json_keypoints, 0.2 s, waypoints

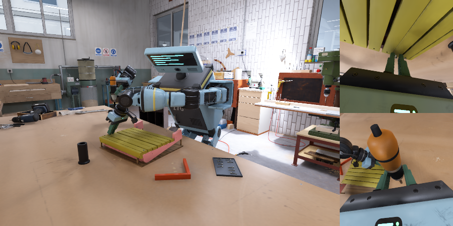R 518 -244 1022, 80 18 -57, 22 -98 1, 35. L 653 -106 840, 14 -49 -86, 98 18 6, 11. Base. Camera 1240 719 1153, -78 -59 -22, -60 80 0
{"right": {"points": [422.1, -265.4, 1090.6, 512.1, -217.5, 1021.6, 524.2, -270.9, 1022.0]}, "left": {"points": [636.6, -47.1, 942.6, 668.5, -103.6, 840.4, 638.1, -109.1, 838.7]}, "base": [0.0, 0.0, 0.000]}

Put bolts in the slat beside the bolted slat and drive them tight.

{"right": {"points": [421.6, -265.3, 1091.4, 515.5, -234.4, 1022.7, 519.9, -253.9, 1022.8]}, "left": {"points": [636.4, -47.0, 946.1, 673.3, -102.7, 844.3, 633.1, -110.0, 842.0]}}
